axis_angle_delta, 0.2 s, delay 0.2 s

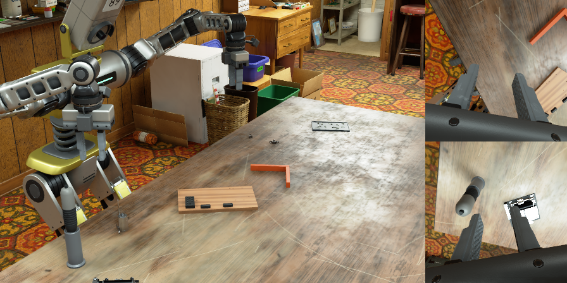R 390 -389 302, -1 0 -100, 90 43 -1, 36. L 393 347 277, 0 0 -100, 79 -61 1, 44. Base. Camera 1269 -1341 853, -46 80 -38, 87 49 -2

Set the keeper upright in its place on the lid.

right position: -1.6 -1.5 0.0; rotation: 0.04 -0.08 -1.00 2.7
left position: 1.4 -1.6 0.0; rotation: 0.00 0.02 -1.00 2.6
base: 0.7 0.1 7.7
